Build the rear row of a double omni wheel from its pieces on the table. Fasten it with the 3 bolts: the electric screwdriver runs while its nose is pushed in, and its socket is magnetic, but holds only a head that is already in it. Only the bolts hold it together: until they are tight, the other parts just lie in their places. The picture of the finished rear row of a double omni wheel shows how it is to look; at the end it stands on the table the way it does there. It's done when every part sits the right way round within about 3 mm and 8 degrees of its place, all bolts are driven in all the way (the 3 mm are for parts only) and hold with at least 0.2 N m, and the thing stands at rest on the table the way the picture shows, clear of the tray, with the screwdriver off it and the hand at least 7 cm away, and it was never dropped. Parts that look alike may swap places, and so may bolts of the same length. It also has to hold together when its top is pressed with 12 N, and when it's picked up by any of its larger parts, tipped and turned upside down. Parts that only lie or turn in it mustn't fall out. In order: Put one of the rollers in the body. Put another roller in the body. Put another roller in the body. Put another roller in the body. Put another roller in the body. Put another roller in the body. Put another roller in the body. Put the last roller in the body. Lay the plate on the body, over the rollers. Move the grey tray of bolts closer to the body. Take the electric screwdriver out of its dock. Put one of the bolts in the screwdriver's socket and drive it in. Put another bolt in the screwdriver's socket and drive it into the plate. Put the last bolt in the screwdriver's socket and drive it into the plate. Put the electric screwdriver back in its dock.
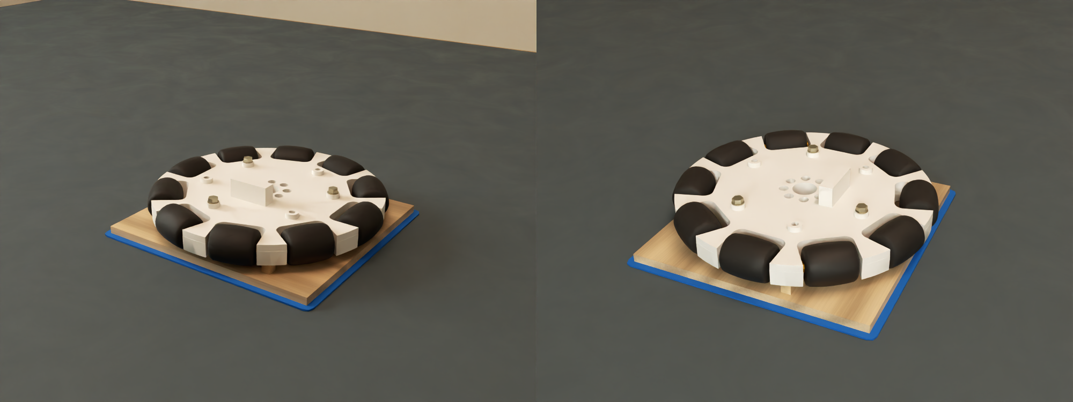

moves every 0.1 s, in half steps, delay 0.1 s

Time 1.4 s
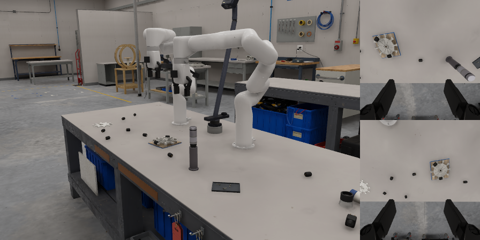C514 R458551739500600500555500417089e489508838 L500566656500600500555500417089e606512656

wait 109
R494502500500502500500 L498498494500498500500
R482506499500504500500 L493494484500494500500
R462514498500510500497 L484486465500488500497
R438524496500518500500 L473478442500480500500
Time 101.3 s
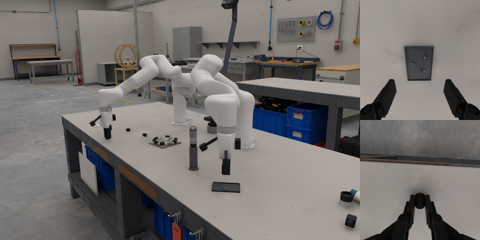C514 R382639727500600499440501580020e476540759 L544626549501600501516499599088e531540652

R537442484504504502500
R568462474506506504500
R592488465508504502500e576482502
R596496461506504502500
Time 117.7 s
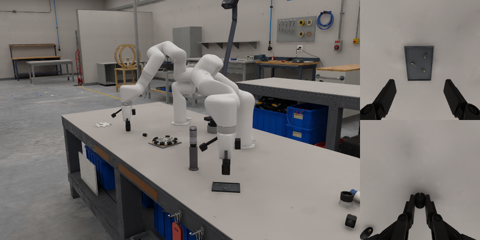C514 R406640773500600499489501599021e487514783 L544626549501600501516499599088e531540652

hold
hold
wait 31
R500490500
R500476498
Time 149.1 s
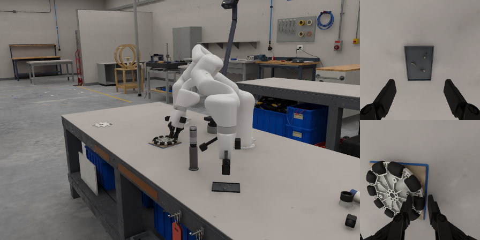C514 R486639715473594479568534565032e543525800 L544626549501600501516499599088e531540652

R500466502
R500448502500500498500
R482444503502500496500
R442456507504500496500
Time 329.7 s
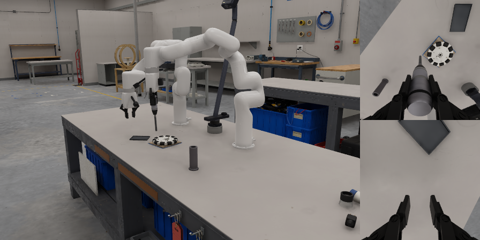C514 R413617762500600500418500443040e491505813 L462578672502600501515499599033e564511700

L522486397
L530484400
L538484402e501494474
L549484407
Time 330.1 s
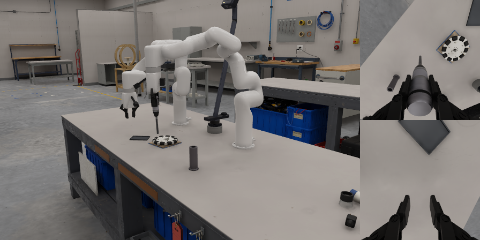C514 R413617762500600500418500443040e491505813 L467576650502600500515499599033e562510694

L559486421e530486468
L570486432e544484474
L581490445
L590492459
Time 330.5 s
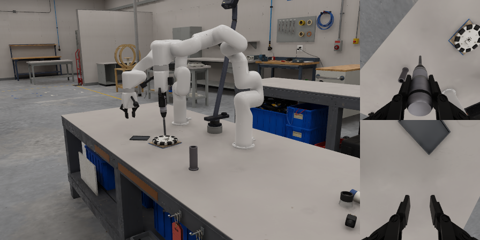C514 R413617762500600500418500443040e491505813 L479572631502600500515500599033e568507688

L596488469
L590486463
L583492451
L563498443
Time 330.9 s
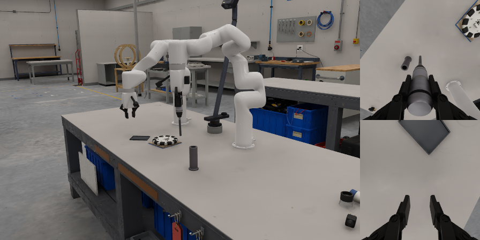C514 R413617762500600500418500443040e491505813 L499571622501600500515500599033e572509700

L550502437
L536502434
L526502433e511488447
L517502449
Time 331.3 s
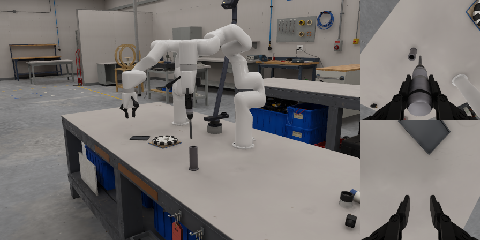C514 R413617762500600500418500443040e491505813 L510571609502600501515499599033e572508695

L512502467
L503498484
hold
hold
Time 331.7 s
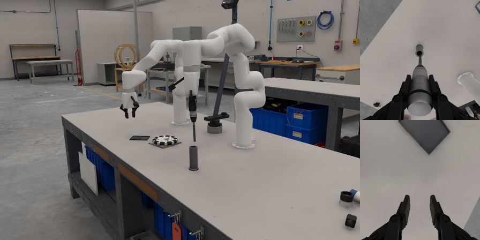C514 R413617762500600500418500443040e491505813 L513572601502600501515499599033e573506688

hold
hold
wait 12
L500500500
L500506500
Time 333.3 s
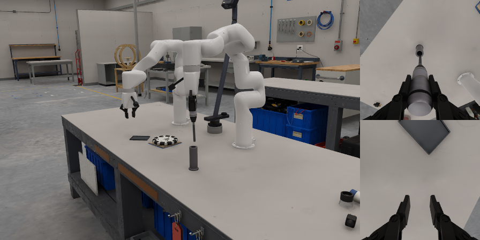C514 R413617762500600500418500443040e491505813 L513572601502600500515500599033e573506688

L500516500500500502500
L498526498
L498534498500500502500
L498538500500500502500
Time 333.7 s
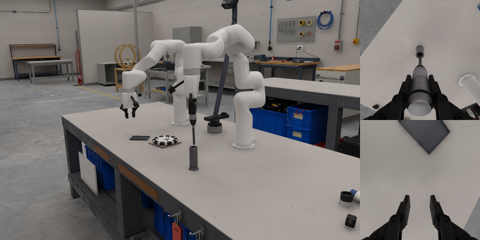C514 R413617762500600500418500443040e491505813 L512576601501600500515500599033e573506688

L500540500
L500546498
L500558500e507498484
L502562502
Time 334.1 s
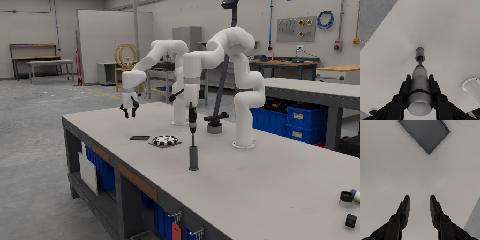C514 R413617762500600500418500443040e491505813 L512586601500600500515500599033e573506687

L502564502
L500550502
L502536504
L500516502
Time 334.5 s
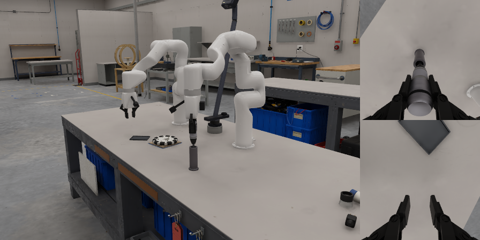C514 R413617762500600500418500443040e491505813 L513598601500600500515500599033e574506682

hold
hold
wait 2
L498498498
L496502494
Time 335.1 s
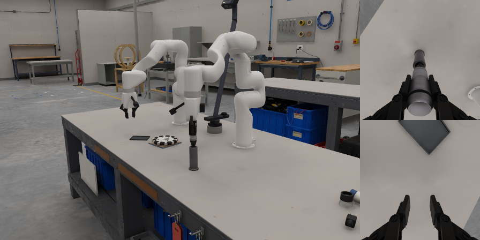C514 R413617762500600500418500443040e491505813 L513600601500600500515500599033e574506682

L496506494
L498508498
L498510500
L500512498
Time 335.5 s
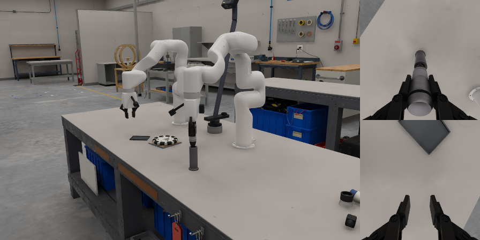C514 R413617762500600500418500443040e491505813 L512601600500600500515500599033e575506679

L500510498
L500510498
L500498500500500500500
L498494498
